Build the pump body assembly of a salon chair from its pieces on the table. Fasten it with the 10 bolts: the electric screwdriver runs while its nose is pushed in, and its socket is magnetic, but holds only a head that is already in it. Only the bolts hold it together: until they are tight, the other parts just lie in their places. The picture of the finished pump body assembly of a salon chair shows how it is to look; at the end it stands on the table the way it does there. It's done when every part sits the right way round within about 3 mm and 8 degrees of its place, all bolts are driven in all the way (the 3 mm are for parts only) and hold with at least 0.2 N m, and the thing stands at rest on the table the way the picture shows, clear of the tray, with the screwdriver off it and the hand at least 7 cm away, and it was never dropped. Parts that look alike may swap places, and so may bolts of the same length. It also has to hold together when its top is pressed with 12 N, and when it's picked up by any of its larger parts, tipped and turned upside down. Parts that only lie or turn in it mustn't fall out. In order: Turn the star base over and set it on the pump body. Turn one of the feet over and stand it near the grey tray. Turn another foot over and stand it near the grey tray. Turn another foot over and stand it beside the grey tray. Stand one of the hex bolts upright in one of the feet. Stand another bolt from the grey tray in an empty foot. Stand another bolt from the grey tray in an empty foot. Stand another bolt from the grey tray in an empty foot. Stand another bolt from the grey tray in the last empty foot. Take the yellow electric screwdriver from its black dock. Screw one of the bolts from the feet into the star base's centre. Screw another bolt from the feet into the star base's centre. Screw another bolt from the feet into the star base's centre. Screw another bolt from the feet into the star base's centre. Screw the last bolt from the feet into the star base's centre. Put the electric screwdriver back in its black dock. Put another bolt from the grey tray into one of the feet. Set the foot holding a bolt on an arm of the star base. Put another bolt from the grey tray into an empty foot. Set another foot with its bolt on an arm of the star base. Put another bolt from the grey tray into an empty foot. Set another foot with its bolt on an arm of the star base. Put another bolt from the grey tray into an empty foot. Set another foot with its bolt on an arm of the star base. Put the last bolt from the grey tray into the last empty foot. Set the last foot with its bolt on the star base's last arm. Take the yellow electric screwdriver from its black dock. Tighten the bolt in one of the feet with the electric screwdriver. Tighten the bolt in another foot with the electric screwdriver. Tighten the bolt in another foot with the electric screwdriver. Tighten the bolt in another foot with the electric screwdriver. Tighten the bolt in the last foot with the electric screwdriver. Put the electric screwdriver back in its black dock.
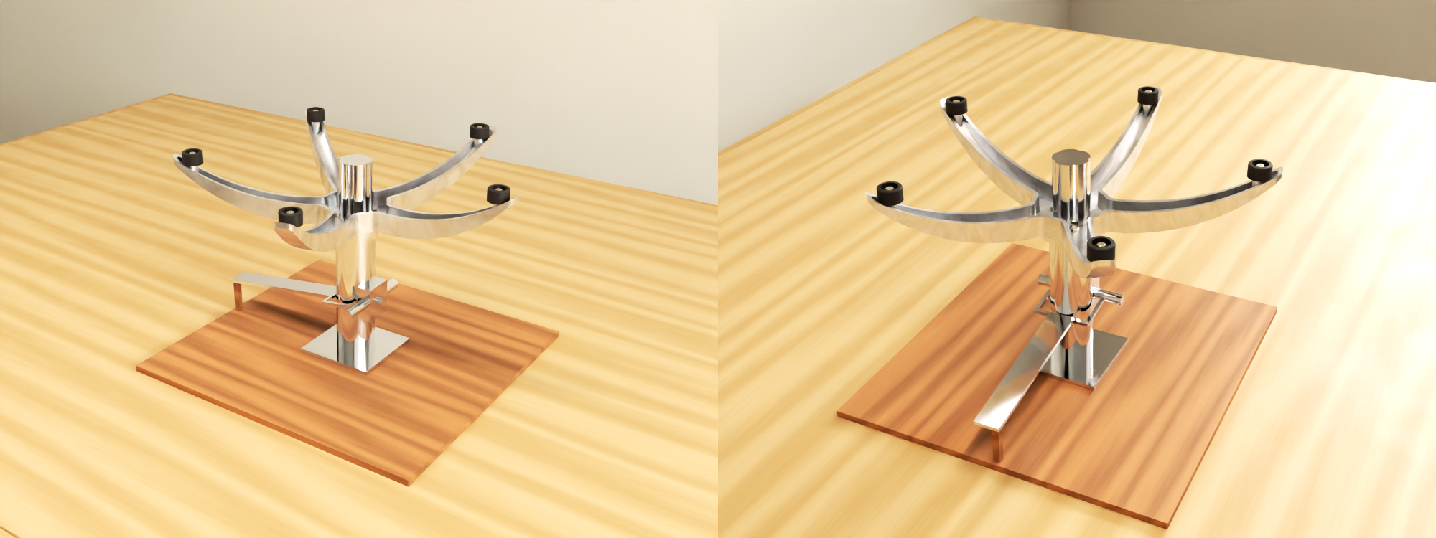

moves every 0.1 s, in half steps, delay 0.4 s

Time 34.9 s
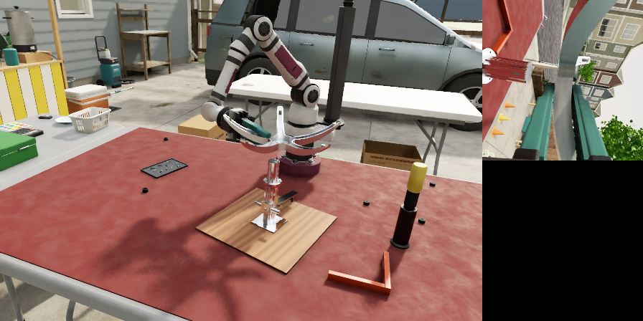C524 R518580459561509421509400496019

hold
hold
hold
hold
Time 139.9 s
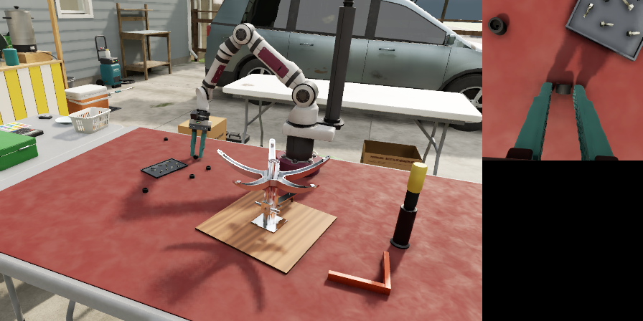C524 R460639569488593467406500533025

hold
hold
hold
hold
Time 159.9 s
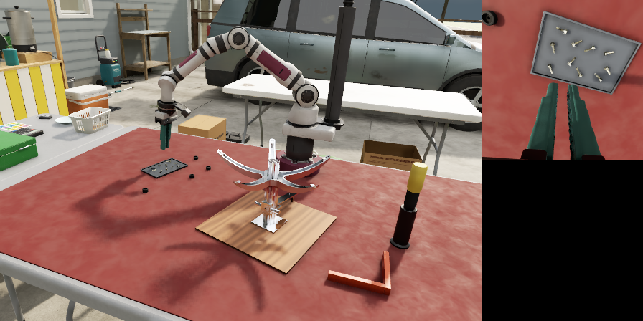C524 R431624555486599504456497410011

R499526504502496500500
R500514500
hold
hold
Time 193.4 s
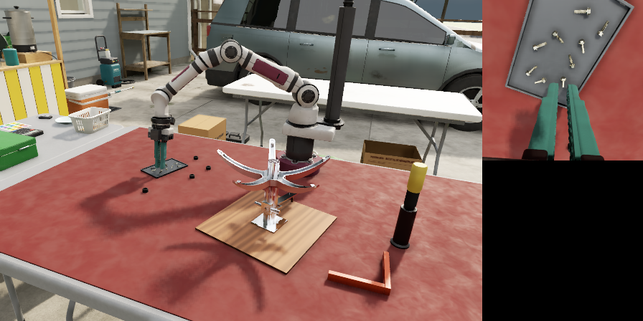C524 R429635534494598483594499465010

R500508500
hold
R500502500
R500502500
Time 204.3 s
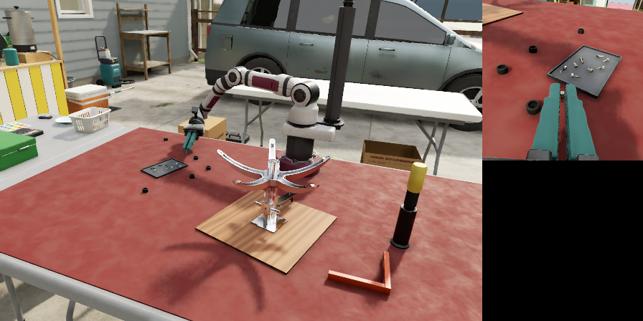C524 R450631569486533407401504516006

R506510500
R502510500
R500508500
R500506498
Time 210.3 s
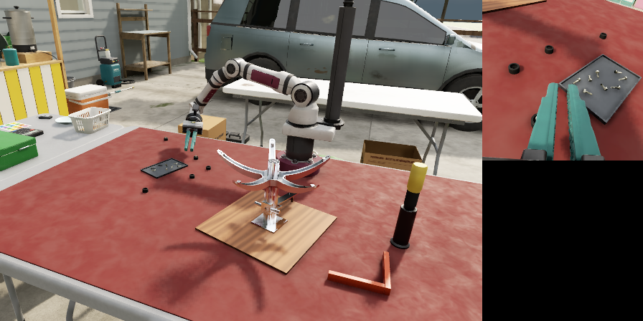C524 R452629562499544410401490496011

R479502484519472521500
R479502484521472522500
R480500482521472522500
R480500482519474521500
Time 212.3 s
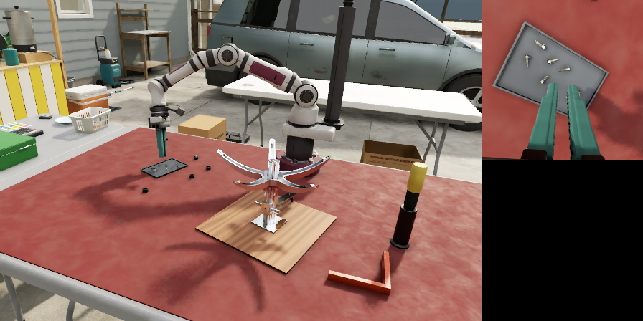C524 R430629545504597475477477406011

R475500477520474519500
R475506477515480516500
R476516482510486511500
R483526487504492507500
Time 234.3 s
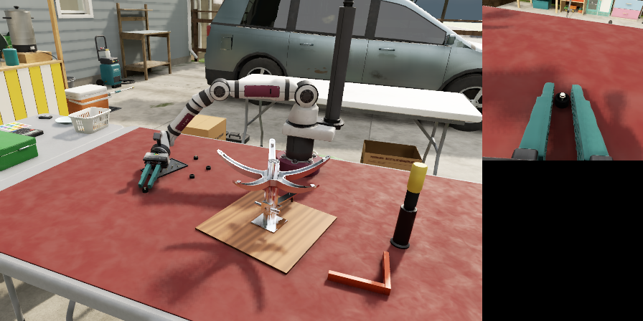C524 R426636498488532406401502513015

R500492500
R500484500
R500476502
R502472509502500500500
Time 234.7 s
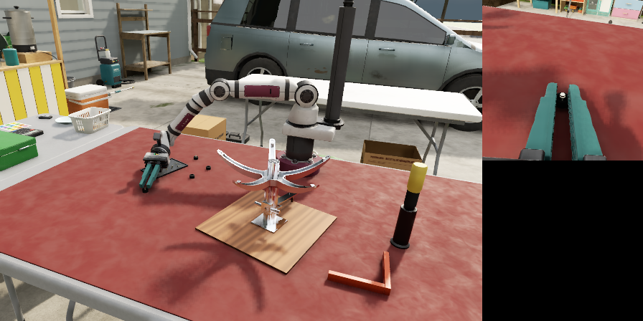C524 R426636498488532406401502513013

R503474519508500500497
R506484533519498499507
R509492539528498497500
R511498540536496497500
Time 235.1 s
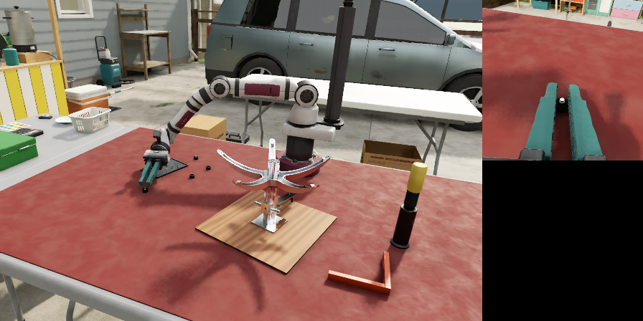C524 R426633498488532406401502513013

R509500539540496498500
R507502539540496498500
R509504537540496496500
R509502537542496496500
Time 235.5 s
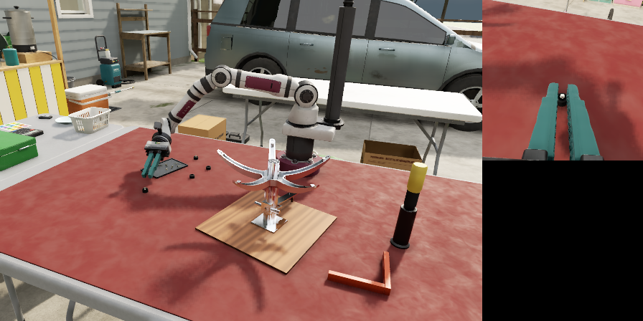C524 R427629504488543410401501513010

R509502537542496496500
R507500539542496498500
R507500537542496498500
R507500537540496496500
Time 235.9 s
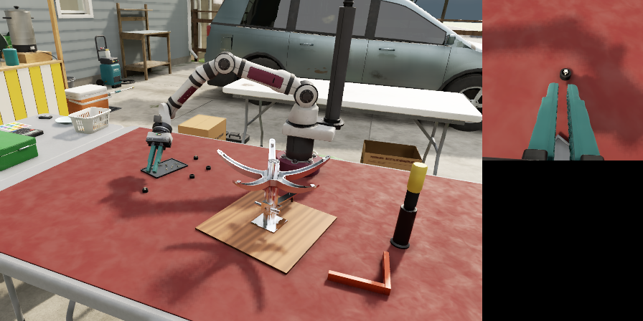C524 R429629511491563423401500512010

R507500537540498496500
R507500539542498498500
R509500539542496498500
R509498537542496496500
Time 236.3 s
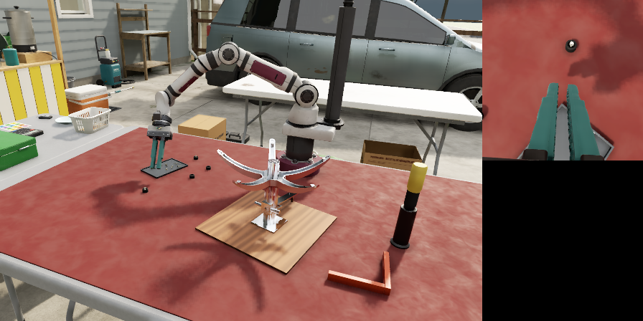C524 R431629520494584447400498509010

R507498537542498496500
R507498539542498496500
R507500539540496498500
R508502541538496497500
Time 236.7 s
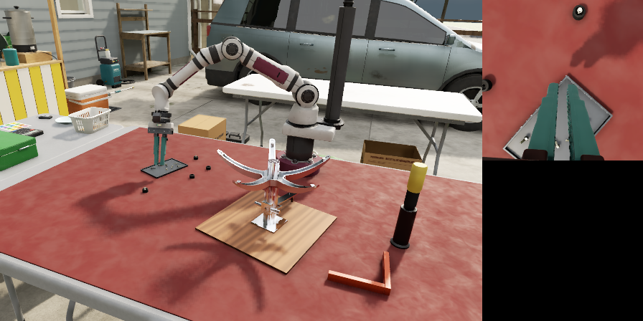C524 R432629528496596472400498506010

R508506541533498498500
R508514535523500500500
R504524524513498499500
R503528513
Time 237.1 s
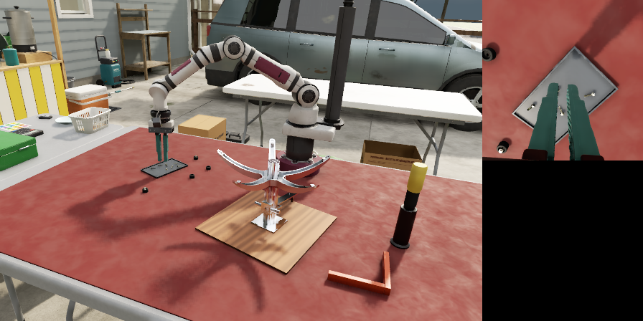C524 R434628536499600500400499504010

R501524504
R500514500
R500504498502500500500
hold
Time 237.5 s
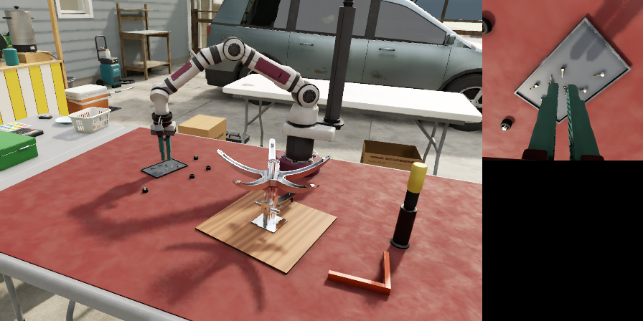C524 R435630543500599515400499503010

R500500500
hold
hold
hold
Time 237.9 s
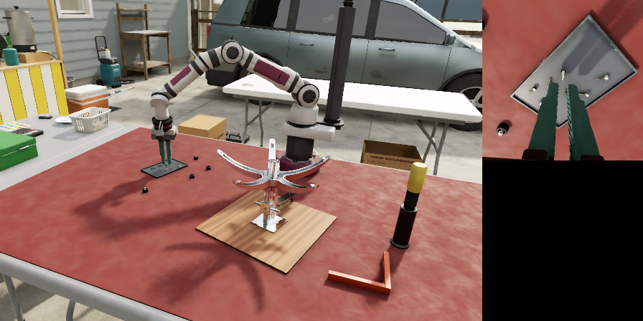C524 R435634544500599517400500502010

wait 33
R500502494500502500500
R499504487500504500500
R499508479498506500500
R500512475498506500500
R499514481
R501516490
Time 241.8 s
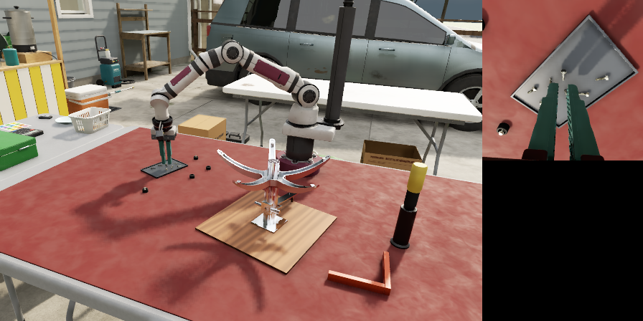C524 R435634543500598517400499503010

R501514496
R500510498
R498508500
R498506500
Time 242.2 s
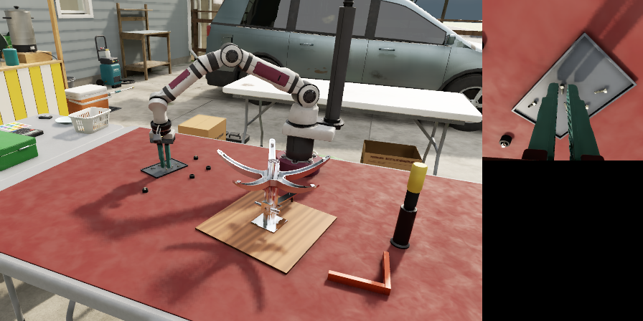C524 R435637539501599517400500506010

R500504500
hold
hold
R500504500500500500490
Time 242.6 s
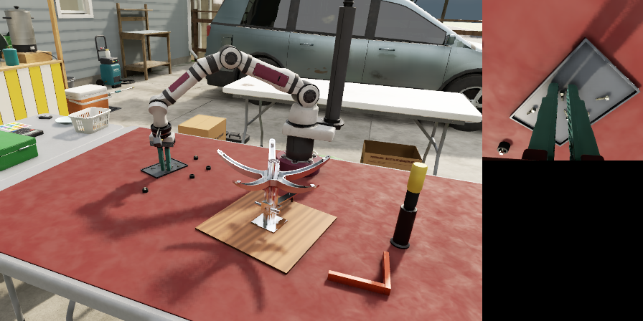C524 R435639538501599517400500506010

hold
hold
hold
hold
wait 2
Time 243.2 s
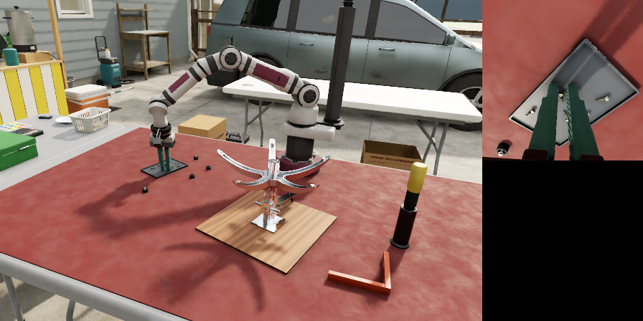C524 R435639538501599517400500506010

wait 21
R502498500
R502488500
R502476499496500499500
R505468495488500499500
R509470490478498498500
R512478486468498498500
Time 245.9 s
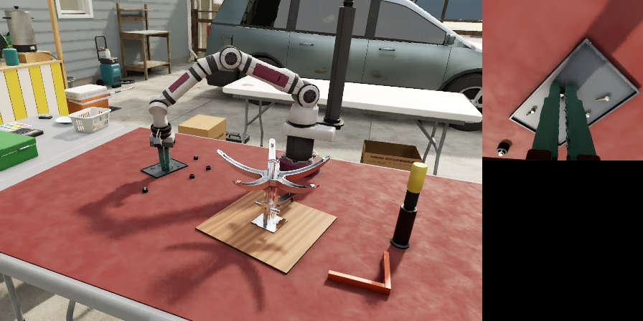C524 R435639538501599517400499506006

R514486485462498497500
R516490485459498498500
R516492485459496498500
R514492487459496498500
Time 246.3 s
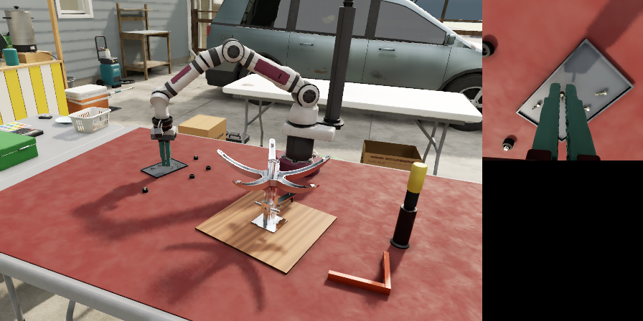C524 R436634537501600509400500506006

R514492487459498498500
R514492487461498498500
R513492489461496498500
R513492489459496498500
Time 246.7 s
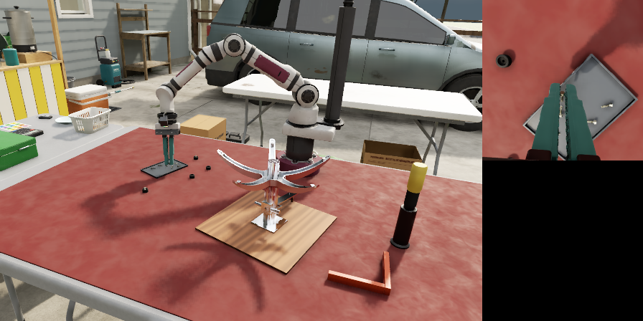C524 R440631534502598478400503503006

R515492489459498498500
R515492489459498498500
R515492489459498498500
R513492491459496500500
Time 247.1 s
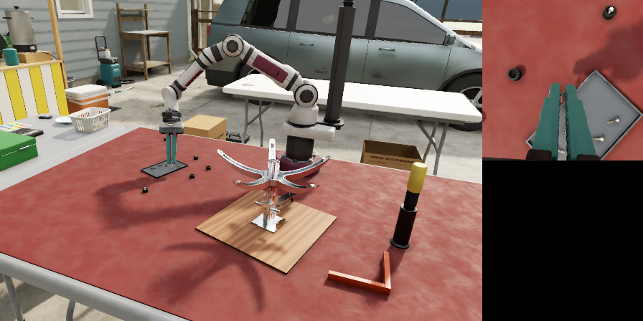C524 R442630531504588452400504500006

R513492491461496500500
R513492491461496498500
R513492489459498498500
R515494489459498498500
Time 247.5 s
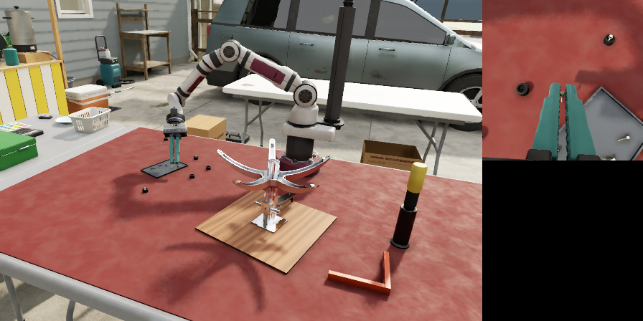C524 R445628529505570429400505497006

R515500491465498499500
R513514491473498499500
R508524494482498499500
R505528497
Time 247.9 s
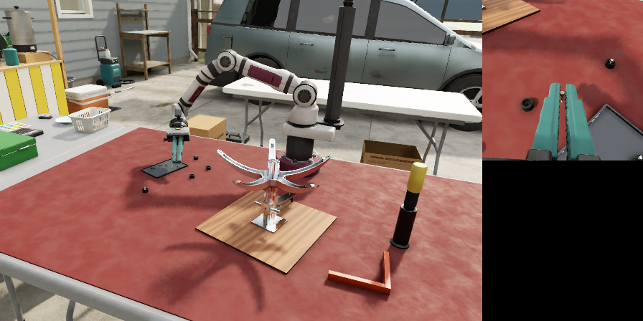C524 R448626527507551414400504494006

R502522499
R500512498
hold
hold
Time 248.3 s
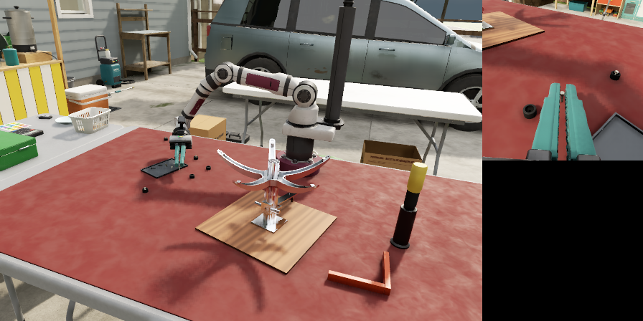C524 R450629525509531405400503491006

hold
hold
hold
hold
hold
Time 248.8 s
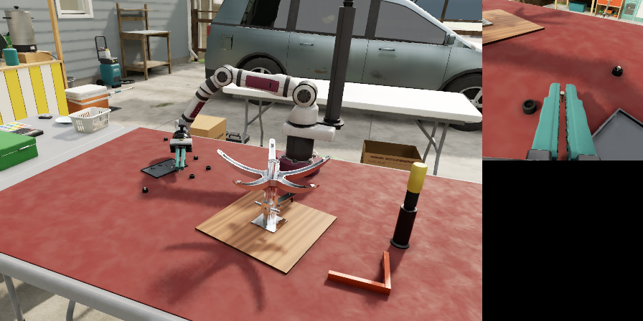C524 R450631525509532406400503492006

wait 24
R502500500
R510500502
R520500503
R532502504
R540502506
R538502505
R532502506
R520506503
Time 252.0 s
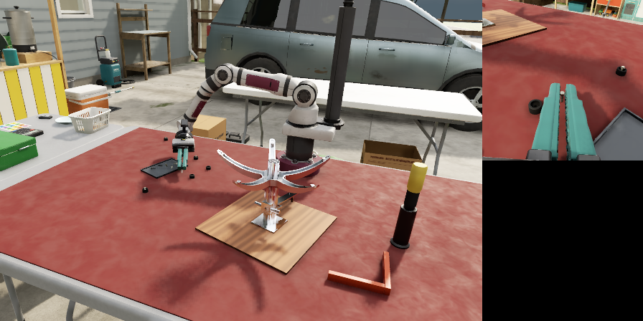C524 R453632526508532406400503492006

R508510500
R502510500
R500508500
R500506500
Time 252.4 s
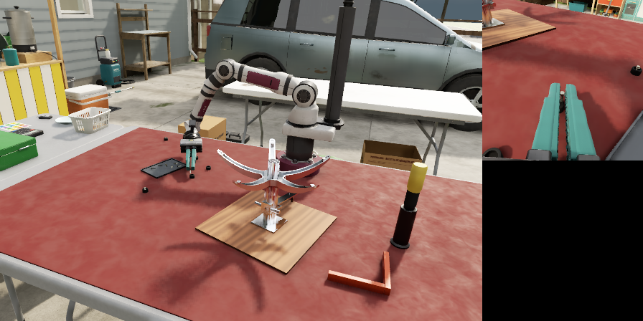C524 R460632527508532406400503492006

R500504498
R500504498
hold
R500502498
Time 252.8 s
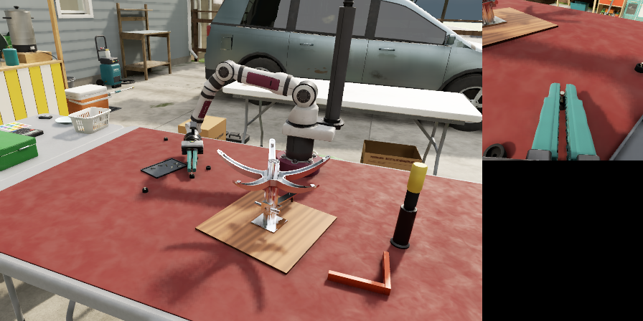C524 R461634527509532406400503492006

R501502496
R500504498
R500504498
hold
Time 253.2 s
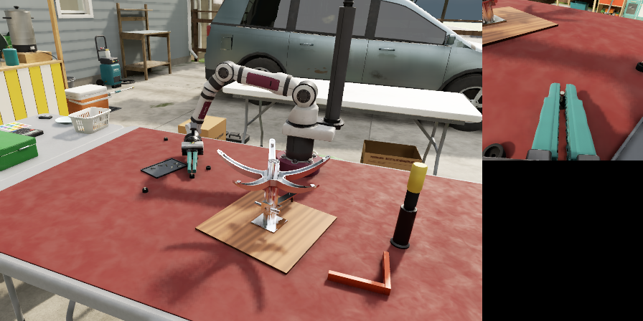C524 R461635526509532406400503492006

hold
hold
hold
hold
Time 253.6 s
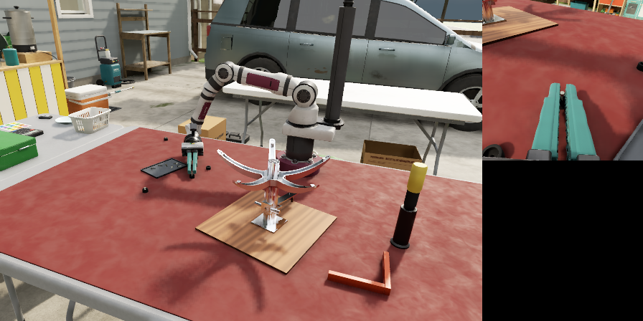C524 R461635526509532406400503492006

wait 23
R500502500
R500504500500500500515
R500502500500500500507
hold
hold
hold
R500496500
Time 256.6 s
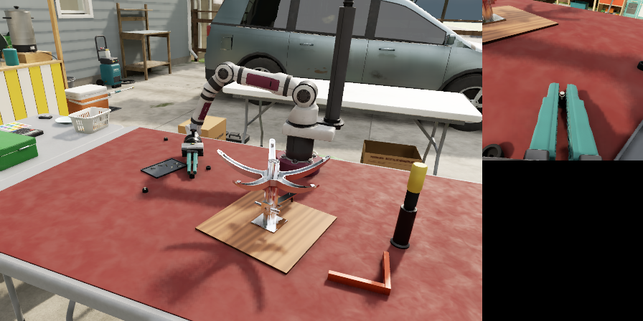C524 R461636526509532406400503492016

R500490500
R500480500
R499474504500498502503
R502472509500490508500
